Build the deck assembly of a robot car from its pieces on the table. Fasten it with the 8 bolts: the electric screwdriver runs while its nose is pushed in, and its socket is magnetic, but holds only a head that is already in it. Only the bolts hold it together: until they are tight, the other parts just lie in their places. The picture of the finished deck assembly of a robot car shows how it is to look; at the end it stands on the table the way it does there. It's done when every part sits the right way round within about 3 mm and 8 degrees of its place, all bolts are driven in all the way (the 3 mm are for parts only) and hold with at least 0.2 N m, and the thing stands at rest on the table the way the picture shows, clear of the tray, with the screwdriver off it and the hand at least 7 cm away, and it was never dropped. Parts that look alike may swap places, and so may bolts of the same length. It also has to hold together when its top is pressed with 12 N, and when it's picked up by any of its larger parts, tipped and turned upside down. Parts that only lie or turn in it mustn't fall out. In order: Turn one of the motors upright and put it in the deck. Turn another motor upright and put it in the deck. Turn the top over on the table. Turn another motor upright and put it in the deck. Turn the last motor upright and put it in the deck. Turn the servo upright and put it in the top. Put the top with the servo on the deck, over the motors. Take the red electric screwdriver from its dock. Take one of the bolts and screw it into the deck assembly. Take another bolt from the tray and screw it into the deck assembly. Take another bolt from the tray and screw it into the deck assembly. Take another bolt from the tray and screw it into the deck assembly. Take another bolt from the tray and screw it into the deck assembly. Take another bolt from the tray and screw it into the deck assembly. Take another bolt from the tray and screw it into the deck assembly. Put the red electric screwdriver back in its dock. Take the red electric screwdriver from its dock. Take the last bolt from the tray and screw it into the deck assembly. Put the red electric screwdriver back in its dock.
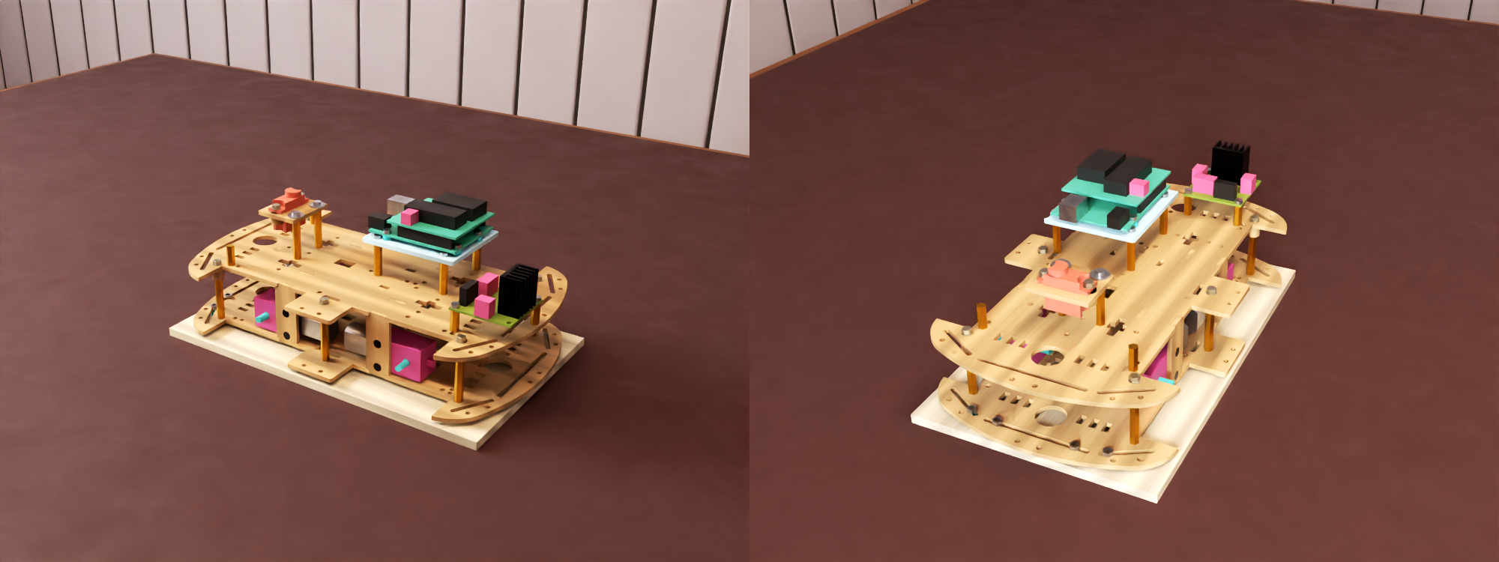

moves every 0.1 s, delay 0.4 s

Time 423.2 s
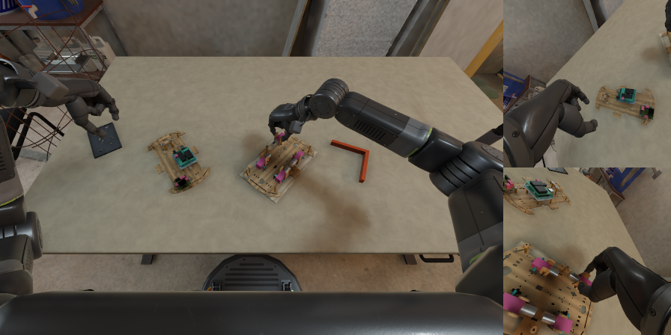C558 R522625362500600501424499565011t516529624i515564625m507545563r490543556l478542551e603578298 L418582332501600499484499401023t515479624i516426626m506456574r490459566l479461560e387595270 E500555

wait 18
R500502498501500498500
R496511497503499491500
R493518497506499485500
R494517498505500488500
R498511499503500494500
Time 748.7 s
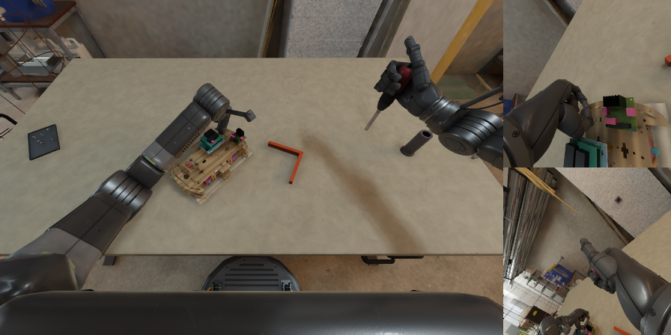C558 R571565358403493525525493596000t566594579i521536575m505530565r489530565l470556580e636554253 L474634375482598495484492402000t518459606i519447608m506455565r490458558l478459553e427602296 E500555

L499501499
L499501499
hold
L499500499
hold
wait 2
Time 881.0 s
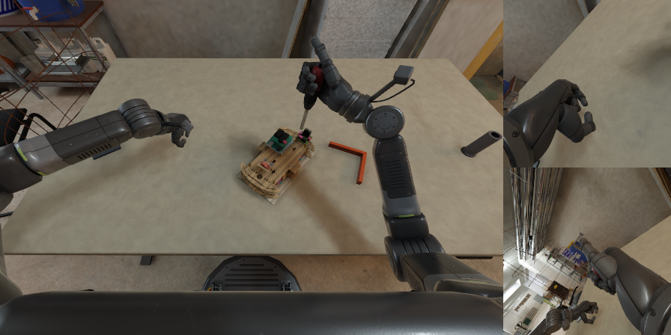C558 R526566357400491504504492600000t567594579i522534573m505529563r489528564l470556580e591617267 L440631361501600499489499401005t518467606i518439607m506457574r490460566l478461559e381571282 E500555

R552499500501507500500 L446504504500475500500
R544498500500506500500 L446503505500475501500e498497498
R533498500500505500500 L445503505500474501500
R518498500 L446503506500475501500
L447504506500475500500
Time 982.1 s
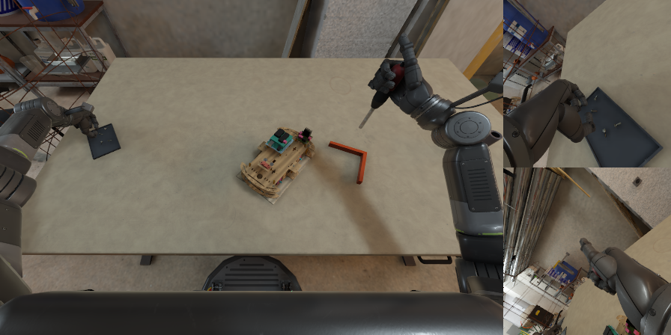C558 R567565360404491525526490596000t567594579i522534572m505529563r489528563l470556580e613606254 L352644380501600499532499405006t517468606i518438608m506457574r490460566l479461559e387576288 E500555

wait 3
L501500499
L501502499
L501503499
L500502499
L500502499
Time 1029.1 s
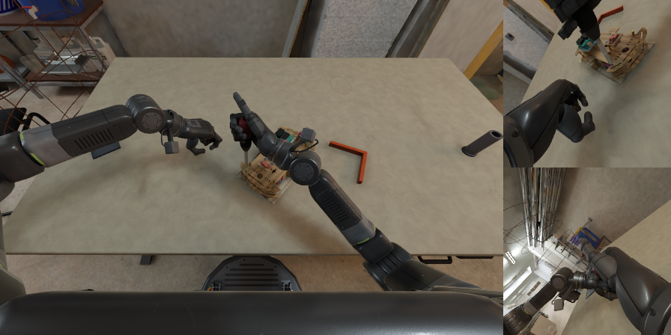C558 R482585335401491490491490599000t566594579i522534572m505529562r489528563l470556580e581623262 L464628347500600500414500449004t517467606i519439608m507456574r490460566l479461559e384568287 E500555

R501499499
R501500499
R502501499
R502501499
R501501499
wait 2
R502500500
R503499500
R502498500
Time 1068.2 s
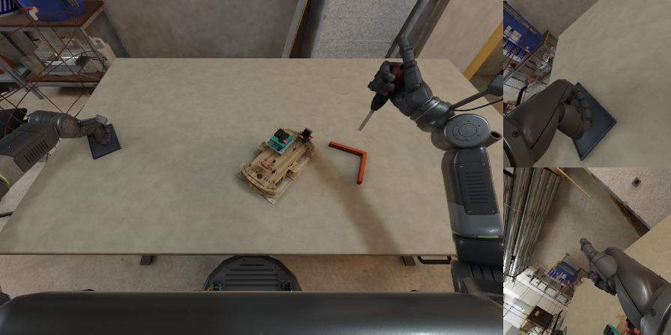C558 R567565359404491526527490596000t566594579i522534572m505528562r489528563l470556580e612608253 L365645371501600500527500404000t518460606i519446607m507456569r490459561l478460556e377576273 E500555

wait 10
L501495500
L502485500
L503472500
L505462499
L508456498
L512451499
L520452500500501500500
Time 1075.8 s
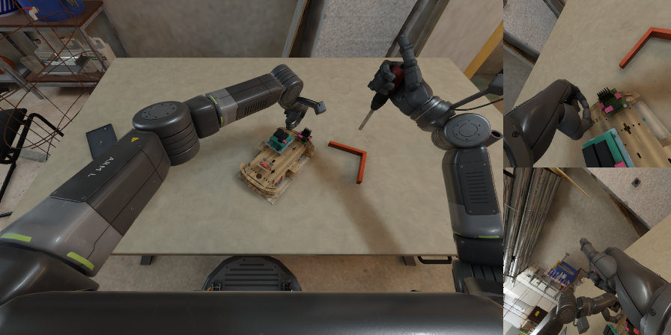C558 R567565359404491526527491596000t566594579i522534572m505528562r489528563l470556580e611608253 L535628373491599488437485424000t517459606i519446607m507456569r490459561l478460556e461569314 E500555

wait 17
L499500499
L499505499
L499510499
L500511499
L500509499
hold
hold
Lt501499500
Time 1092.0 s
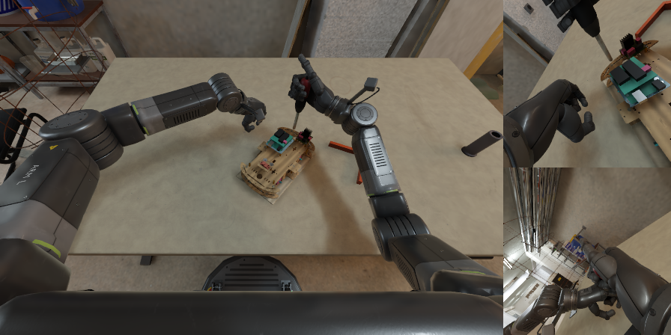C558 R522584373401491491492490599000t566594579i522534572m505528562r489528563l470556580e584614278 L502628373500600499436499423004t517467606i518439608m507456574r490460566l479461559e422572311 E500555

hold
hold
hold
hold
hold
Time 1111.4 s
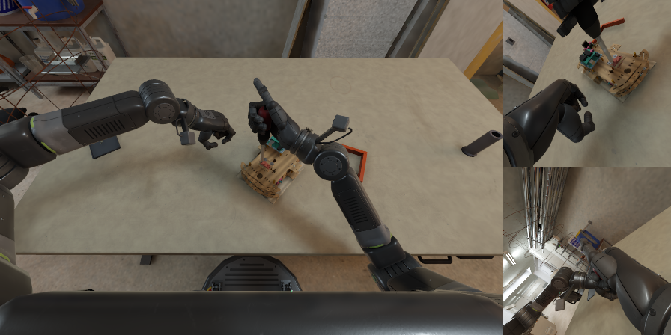C558 R493575333401491491492490599000t566594579i522534572m505528562r489528563l470556580e583624258 L475619346499600500414499449004t517467606i518439608m507456574r490460566l479461559e389565294 E500555

hold
hold
hold
hold
hold
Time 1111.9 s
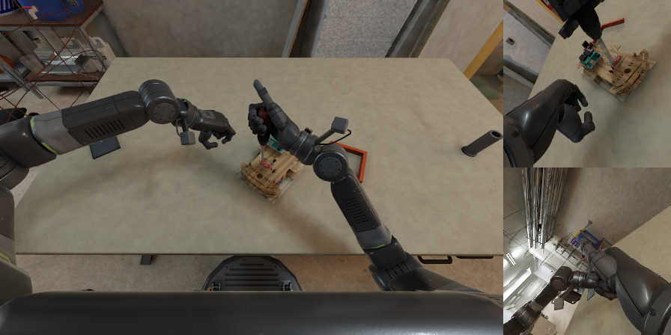C558 R493576333401491491492490599000t566594579i522534572m505528562r489528563l470556580e583624258 L475619346499600500414499449004t517467606i518439608m507456574r490460566l479461559e389565294 E500555

R501500499
hold
R500501499
R500501499
hold
R501500500
R502500500
R502500500
hold
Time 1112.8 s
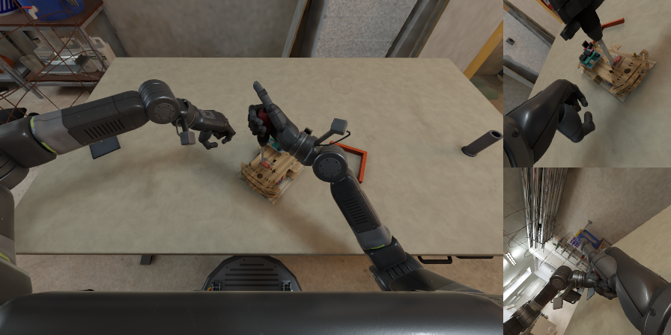C558 R493577333401491491492490599000t566594579i522534572m505528562r489528563l470556580e583624258 L475619346499600500414499449004t517467606i518439608m507456574r490460566l479461559e389565294 E500555

R500499500
R499500499
hold
R499499498
R499499498
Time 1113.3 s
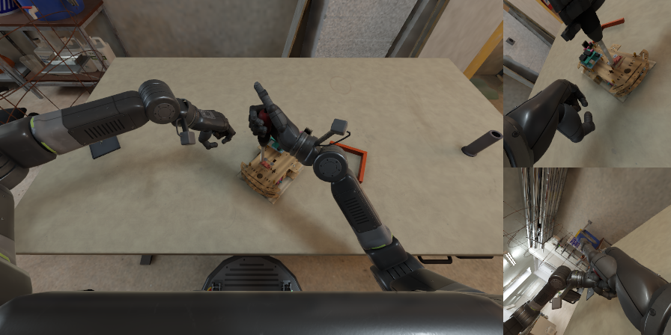C558 R493578333401491491492490599000t566594579i522534572m505528562r489528563l470556580e584624257 L475619346499600500414499449004t517467606i518439608m507456574r490460566l479461559e389565294 E500555

R500499497
R501500498
R502500499
hold
R502500500
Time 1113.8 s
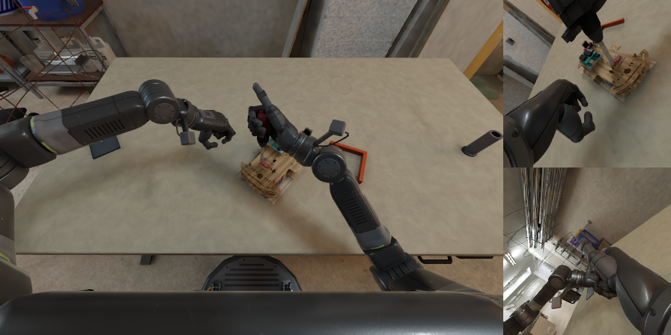C558 R493578333401491491492490599000t566594579i522534572m505528562r489528563l470556580e583624257 L475619346499600500414499449004t517467606i518439608m507456574r490460566l479461559e389565294 E500555

R502499500
R501499500
hold
R500499499
R500499499
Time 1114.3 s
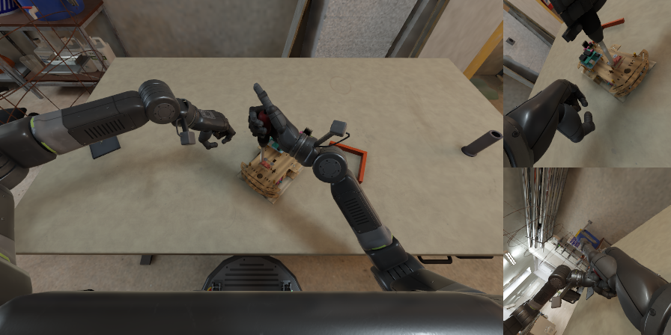C558 R493578333401491491492490599000t566594579i522534572m505528562r489528563l470556580e584624257 L475619346499600500414499449004t517467606i518439608m507456574r490460566l479461559e389565294 E500555

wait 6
Re515491506
hold
hold
hold
hold
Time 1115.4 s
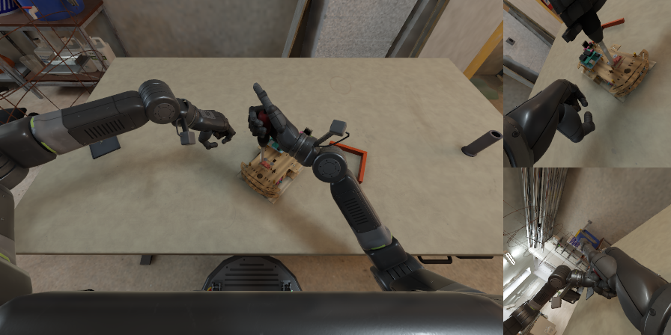C558 R493578333401491491492490599000t566594579i522534572m505528562r489528563l470556580e584624257 L475619346499600500414499449004t517467606i518439608m507456574r490460566l479461559e389565294 E500555

hold
hold
hold
hold
hold
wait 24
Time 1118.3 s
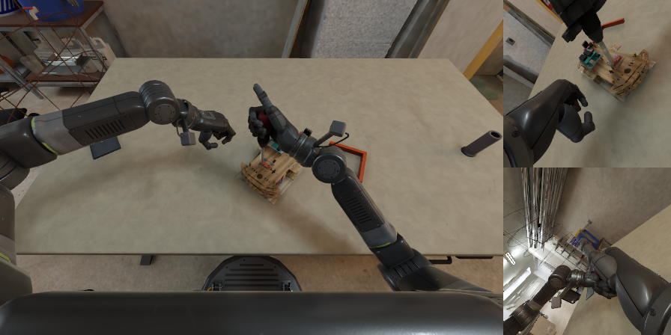C558 R493578333401491491492490599000t566594579i522534572m505528562r489528563l470556580e587622259 L475619347499600500414499449004t517467606i518439608m507456574r490460566l479461559e389566294 E500555

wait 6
R500501499
R500504499
R500506499
hold
hold
R500503500
hold
R500503500
hold
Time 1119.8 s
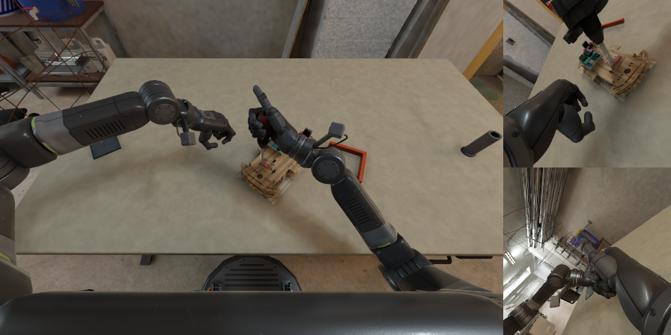C558 R493579333401492491492489599000t566594579i522534572m505528562r489528563l470556580e588622259 L475619347499600500414499449004t517467606i518439608m507456574r490460566l479461559e389566294 E500555

hold
hold
hold
hold
R500503500
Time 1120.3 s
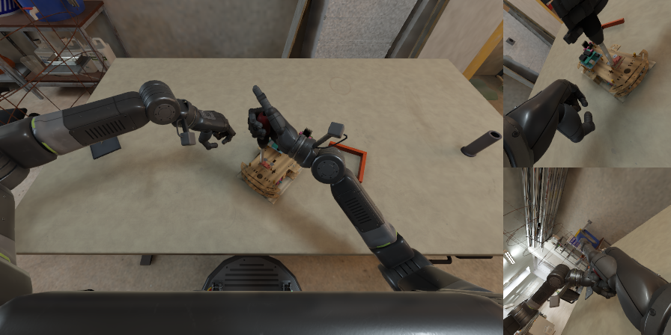C558 R493580333401492491492489599000t566594579i522534572m505528562r489528563l470556580e588622259 L475619347499600500414499449004t517467606i518439608m507456574r490460566l479461559e389566294 E500555

hold
hold
hold
hold
hold
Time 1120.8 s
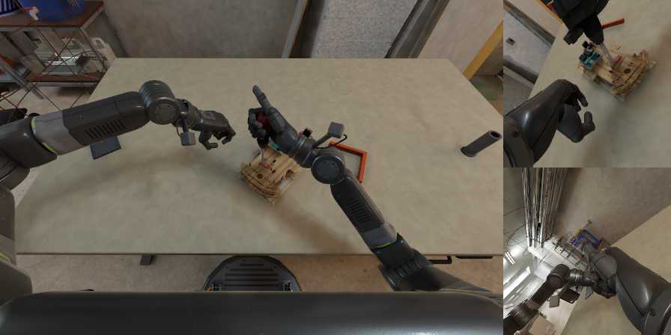C558 R493580333401492491492489599000t566594579i522534572m505528562r489528563l470556580e588622259 L475619347499600500414499449004t517467606i518439608m507456574r490460566l479461559e389566294 E500555

hold
R500503499
hold
hold
hold
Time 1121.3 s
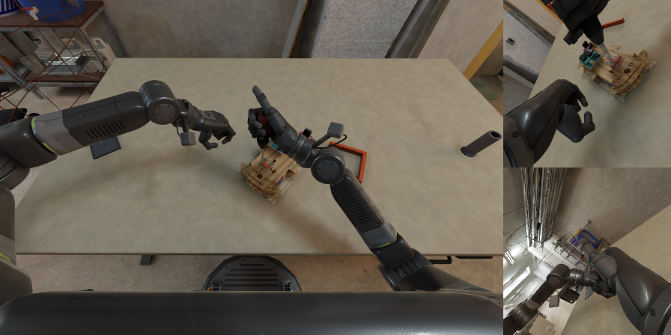C558 R493580333401492491492489599000t566594579i522534572m505528562r489528563l470556580e588622259 L475619347499600500414499449004t517467606i518439608m507456574r490460566l479461559e389566294 E500555

R501503500
hold
hold
hold
hold
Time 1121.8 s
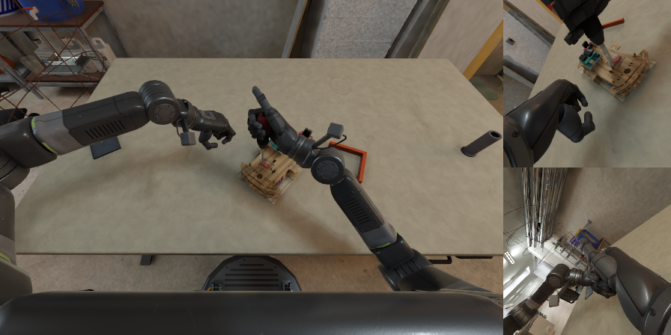C558 R493580333401492491492489599000t566594579i522534572m505528562r489528563l470556580e588622259 L475619347499600500414499449004t517467606i518439608m507456574r490460566l479461559e389566294 E500555

R500503500
hold
hold
hold
hold
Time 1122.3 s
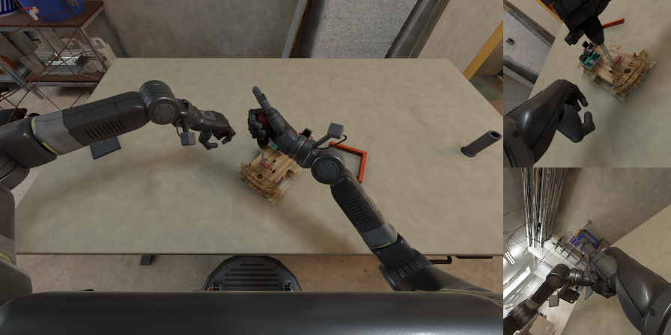C558 R493580333401492491492489599000t566594579i522534572m505528562r489528563l470556580e588622259 L475619347499600500414499449004t517467606i518439608m507456574r490460566l479461559e389566294 E500555

hold
hold
Re511495504
Ri500500498r500502497
R501503500i500500498m500502498r500502497
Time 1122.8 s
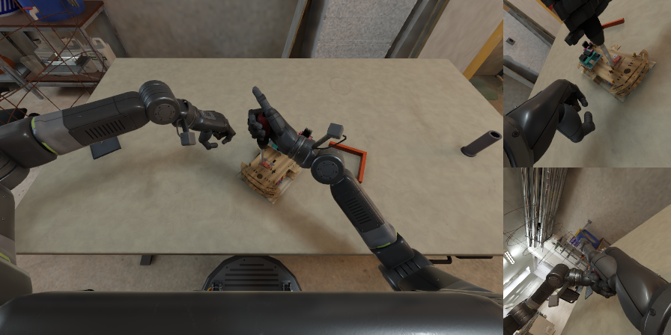C558 R493580333401492491492489599000t566594579i522534572m505528562r489528563l470556580e588622259 L475619347499600500414499449004t517467606i518439608m507456574r490460566l479461559e389566294 E500555

hold
R500503499
hold
hold
hold
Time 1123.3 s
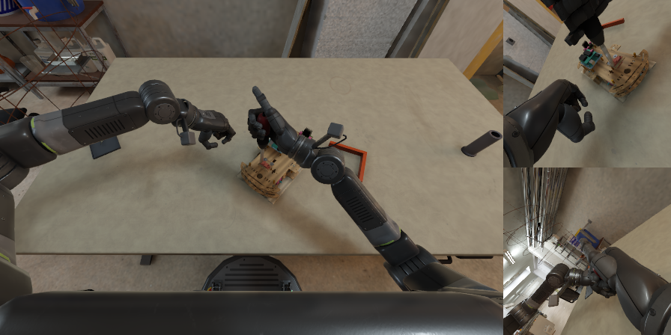C558 R493580333401492491492489599000t566594579i522533572m505528562r489527562l470556580e590620260 L475619346499600500414499449004t517467606i518439608m507456574r490460566l479461559e389565294 E500555

hold
hold
hold
hold
hold
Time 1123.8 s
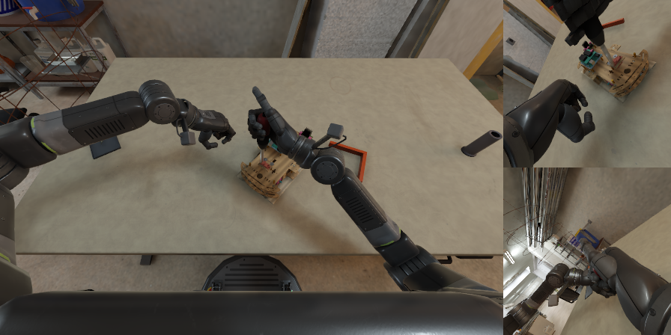C558 R493580333401492491492489599000t566594579i522533572m505528562r489527562l470556580e590620260 L475619347499600500414499449004t517467606i518439608m507456574r490460566l479461559e389565294 E500555

hold
R501500500
R501484500
R502469500
R502465499
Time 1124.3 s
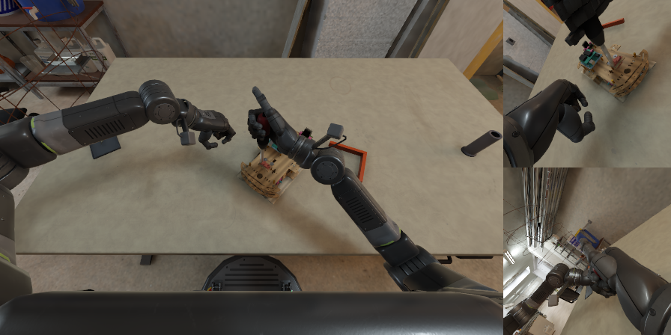C558 R493580333401492491492489599000t566594579i522533572m505528562r489527562l470556580e590620260 L475619347499600500414499449004t517467606i518439608m507456574r490460566l479461559e389565294 E500555

R501476499500500501500
R501488499
hold
hold
hold
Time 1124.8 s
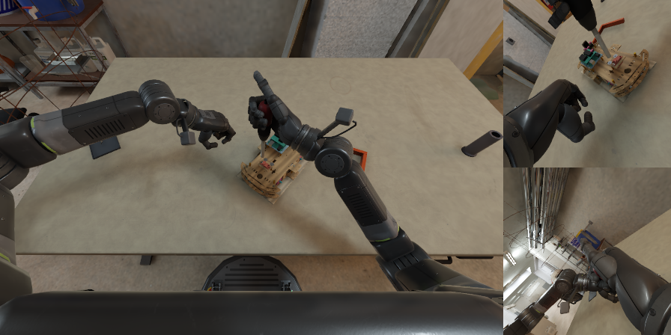C558 R493571333401491491492490599000t566594579i522533571m505528562r489527562l470556580e587621263 L475619346499600500414499449004t517467606i518439608m507456574r490460566l479461559e389565294 E500555

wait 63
R503498500
R514497504500502499500
R528496509500504499500
R541496512500505499500
R549497514501506499500
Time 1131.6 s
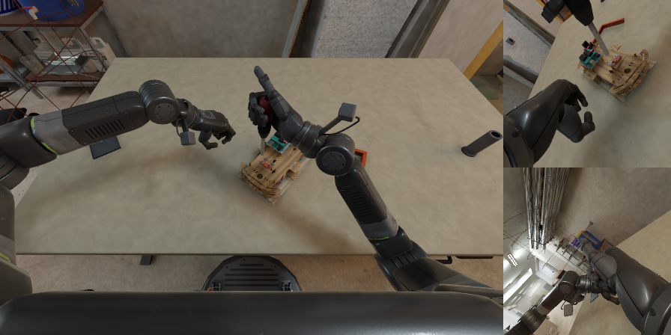C558 R493569333401490491492490599000t566594579i522533571m505528562r489527562l469556580e586621264 L475619346499600500414499449004t517467606i518439608m507456574r490460566l479461559e389565294 E500555

R552497515501507500500
R551497516500507500500
R551496516500506500500
R551495517500506499500
R552494518500507499500
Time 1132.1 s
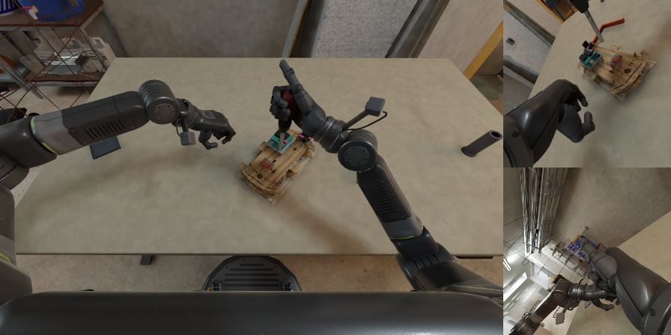C558 R508568339400491498499490599000t566594579i522533571m505528562r489527562l470556580e597616261 L475619346500600500414499449004t517467606i518439608m507456574r490460566l479461559e389565294 E500555

R552495519500507499500
R551495518500507500500
R550494516500507500500
R548495515500507499500
R546496515500506499500
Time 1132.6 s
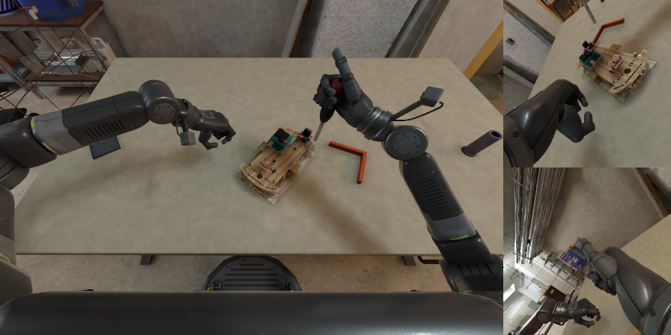C558 R534566348401492510510490599000t566594579i522533571m505528562r489527562l470556580e611608255 L475619346499600500414499449004t517467606i518439608m507456574r490460566l479461559e389565294 E500555

R538497512500505499500
R526497508500504500500
R513497503
hold
R499498499
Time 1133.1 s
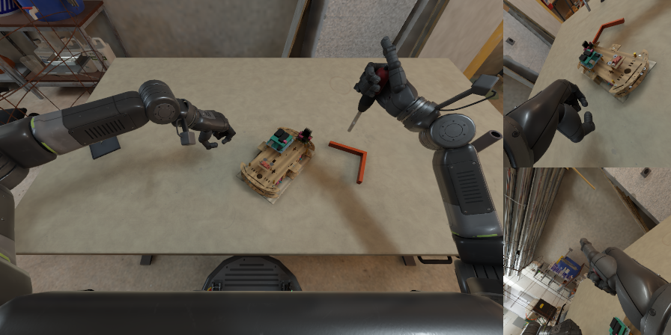C558 R560565358403492521522490597000t566594579i522533571m505528562r489527562l469556580e613606254 L475619346499600500414499449004t517467606i518439608m507456574r490460566l479461559e389565294 E500555

hold
R499499499
hold
B500503500
B500512500
B500525500
B500537500
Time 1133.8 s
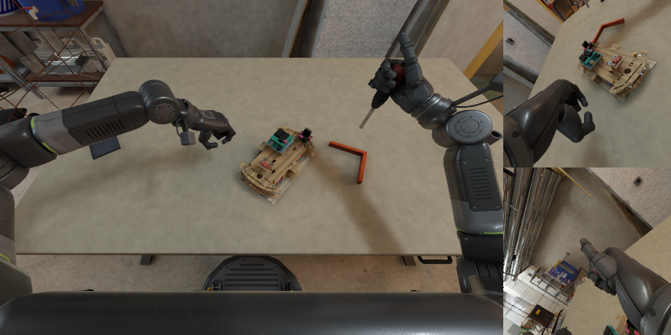C558 R567564360403491525525490596000t566594579i522533571m505528562r489527562l470556580e613606254 L475619346499600500414499449004t517467606i518439608m507456574r490460566l479461559e389565294 E500555

B500547501
B500555501
B500560501
B501562500
B501563500
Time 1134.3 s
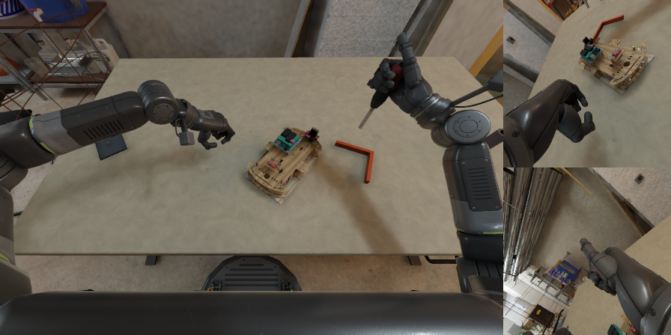C558 R566565360403491524525490596000t566594579i522533571m505528562r489527562l470556580e611606254 L474619346499600500414499449004t517467606i518439608m507456574r490460566l479461559e386565293 E500555

B500561501
B500557501
B500550500
B500541500
B500531500
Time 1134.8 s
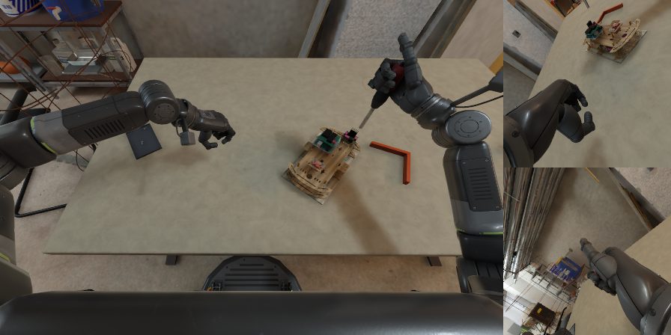C558 R567564360403491525525490596000t566594579i522533571m505528562r489527562l470556580e613606254 L475619346499600500414499449004t517467606i518439608m507456574r490460566l479461559e389565294 E500555

B500519500
hold
hold
hold
hold
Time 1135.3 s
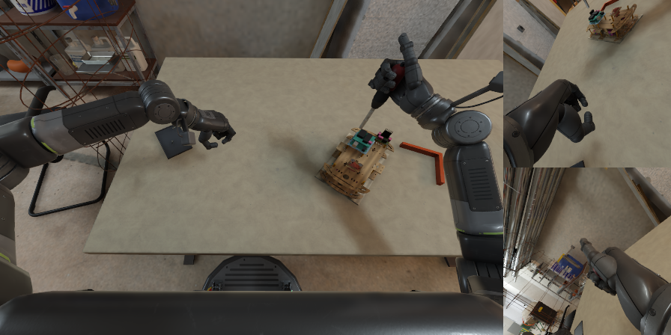C558 R568564360403492525525490596000t566594579i522533571m505528562r489527562l470556580e614606254 L476619346500600500414500449004t517467606i518439608m507456574r490460566l479461559e390565294 E500555

hold
hold
hold
hold
hold
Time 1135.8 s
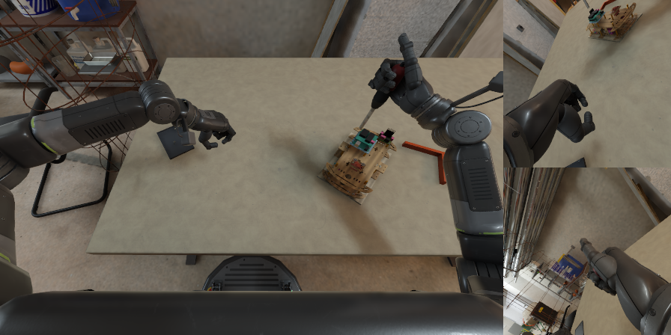C558 R567565360403491525525490596000t566594579i522533571m505528562r489527562l470556580e612606254 L475619346499600500414499449004t517467606i518439608m507456574r490460566l479461559e388565294 E500555

hold
hold
hold
hold
hold
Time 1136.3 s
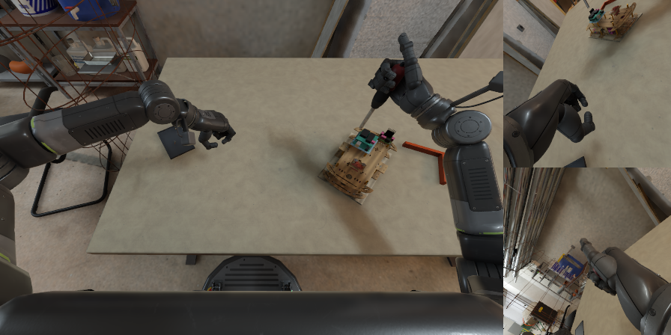C558 R567565360403491525525490596000t566594579i522533571m505528562r489527562l470556580e613606254 L475619346499600500414499449004t517467606i518439608m507456574r490460566l479461559e389565294 E500555

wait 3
R500498499 L498499500
R510498501500506499500 L491502504500501500500
R522497504500512499500 L482506509500503500500t500501500i500499500
R532498506500517499500 L471511514500505500500
R536498507500519500500 L463515519500506500500
R532498505500518500500 L459517521500506500500
R526497504500515499500 L458516521500506500500
R515498502500509499500 L458515521500506500500
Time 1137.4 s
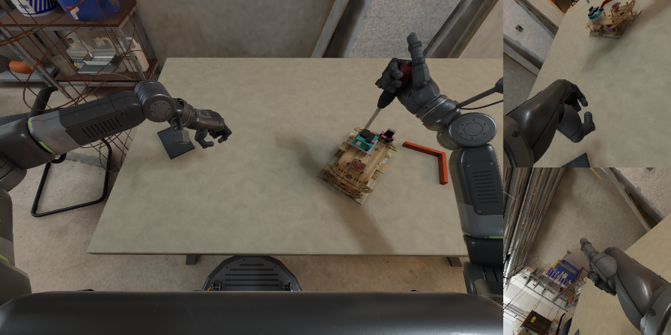C558 R573564362407492535536490593000t566594579i522533571m505528562r489527562l470556580e614605252 L470621349499600499412499452004t517467606i518439608m507456574r490460566l479461559e388566293 E500555

L458516522500506500500
R500499499 L459516522501506500500
L459516522501507500500
L460516521500507500500e512505510
L462516519500506500500
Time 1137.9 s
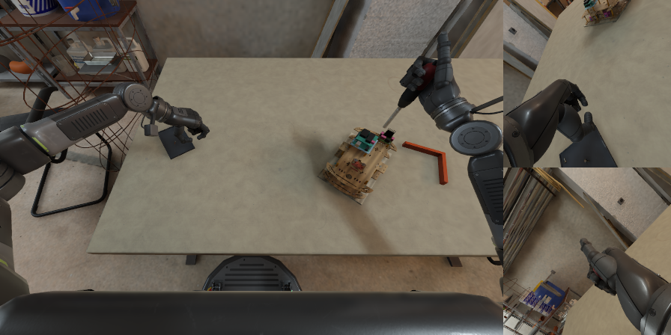C558 R587564366418492556557490582000t566594579i522533571m505528562r489527562l470556580e622598246 L450629360499600499408499461005t517468606i518438608m507456574r490460566l479461559e386569289 E500555

L469512516501505500500
L478508511
L488503506500502501500
hold
hold
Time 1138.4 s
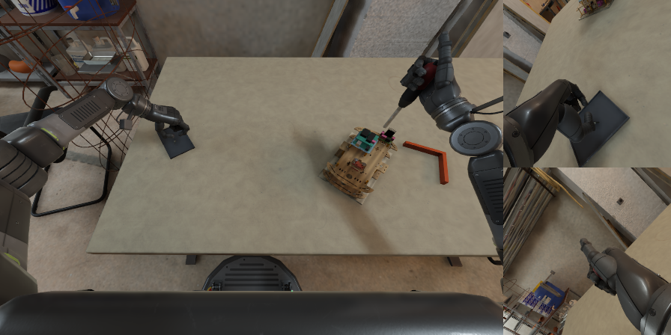C558 R587564365418492556557490582000t566594579i522533571m505528562r489527562l470556580e622597245 L430637371500600499404500471005t517468606i518438608m507456574r490460566l479461559e391573293 E500555

hold
hold
hold
hold
hold
hold
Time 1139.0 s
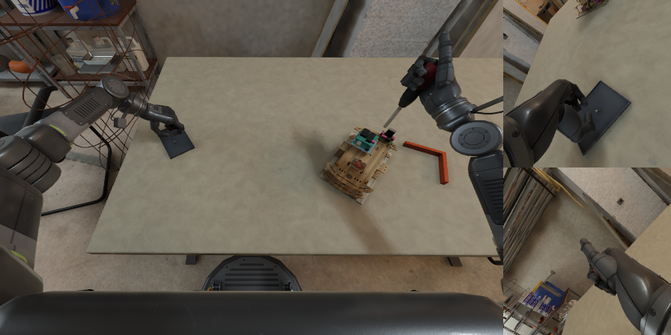C558 R587564365418492556557490582000t566594579i522533571m505528562r489527562l469556580e622597245 L426639373499600499403499474005t517468606i518438608m507456574r490460566l479461559e395574296 E500555

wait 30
L500504497500501500500
L501512493501503500500
L501517491501504500500
L501516493500503500500
L501511496
hold
L500501499
hold
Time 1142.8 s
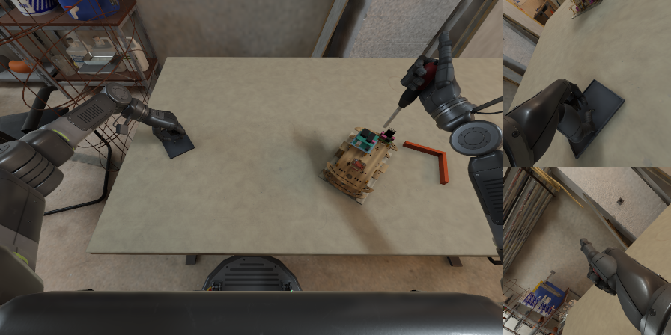C558 R587564365418492556557490582000t566594579i522533571m505528562r489527562l470556580e622597245 L426644371499600500403499478005t517468606i518438608m507456574r490460566l479461559e395576295 E500555

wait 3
L500500499
L500501499
L499502499
L499502499
hold
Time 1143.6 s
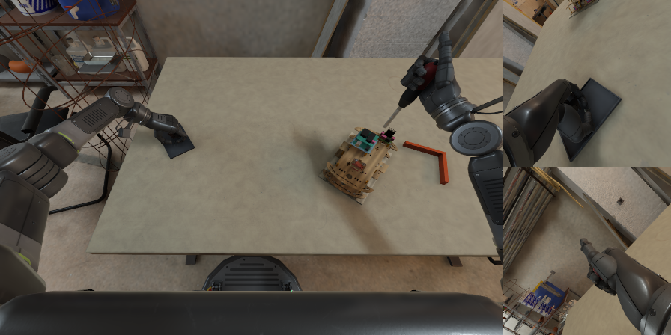C558 R587564365418492556557490582000t566594579i522533571m505528562r489527562l470556580e622597245 L426647370499600499402499478005t517468606i518438608m507456574r490460566l479461559e396577295 E500555

hold
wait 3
Le503508498
Lt501498500
L499502498500500500500t500497499i500502500m500500499
Lt501495498i501504499m500500497r500500497l500499498
